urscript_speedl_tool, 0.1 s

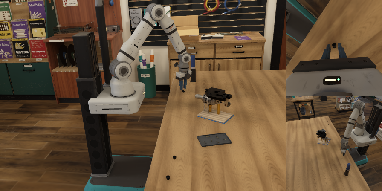R 229 723 1884, -5 100 7, 80 0 60, 24. Base. Camera 758, -3 38 93, 100 7 0

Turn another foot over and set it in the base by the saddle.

speedl(in_tool([-0.002, 0.001, 0.022, 0.00, 0.00, 0.00]), a=5)
rq_move(198)
set_base([0.000, 0.000, 0.00])
